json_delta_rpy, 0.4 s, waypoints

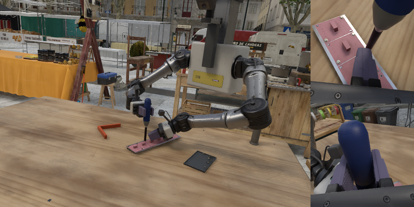R 551 -14 170, 27 96 3, 96 -26 -1, 31. L 532 7 45, 67 -57 -48, -65 -76 0, 0. Base. Camera 1240 689 501, -69 -66 -28, -71 70 9

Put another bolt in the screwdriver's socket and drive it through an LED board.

{"right": {"position": {"x": -2.2, "y": -1.3, "z": -8.8}, "rotation": {"roll": -0.8, "pitch": -0.3, "yaw": -0.1}, "grip": 0.00}, "left": {"position": {"x": -2.5, "y": 0.1, "z": -3.9}, "rotation": {"roll": 0.2, "pitch": 0.3, "yaw": 0.1}}}
